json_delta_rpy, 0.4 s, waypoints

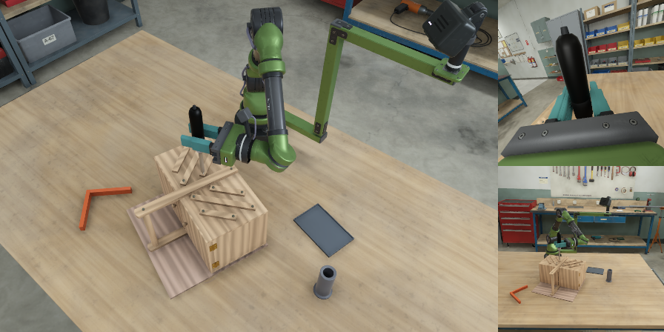R 376 84 1071, 35 -94 0, -94 -35 0, 34. Camera 813 622 1745, -50 -41 -76, -63 77 0

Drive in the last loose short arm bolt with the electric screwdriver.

{"arm": {"position": {"x": 0.0, "y": 0.0, "z": -3.2}, "rotation": {"roll": 0.1, "pitch": -0.1, "yaw": -0.1}, "grip": 0.00}}
